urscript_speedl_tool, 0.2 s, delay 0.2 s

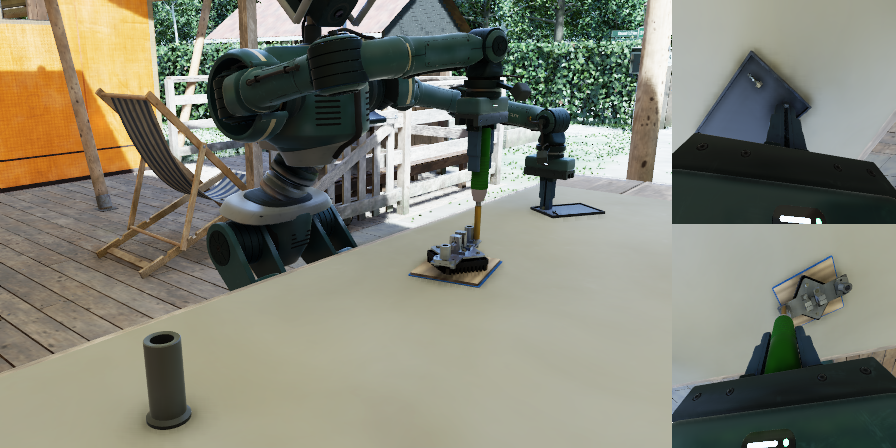R 265 193 1121, 0 100 -2, -67 -1 -74, 32. L 526 364 1497, 0 100 1, -71 0 71, 3. Base. Camera 379, 0 26 96, 100 1 0

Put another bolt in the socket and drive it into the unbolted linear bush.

speedl(in_tool([0.001, 0.000, -0.031, 0.00, 0.00, 0.00]), a=5) # right
rq_move(255) # right
speedl(in_tool([0.030, 0.003, -0.069, 0.00, 0.14, 0.00]), a=5) # left
rq_move(255) # left
set_base([0.000, 0.000, 0.00])
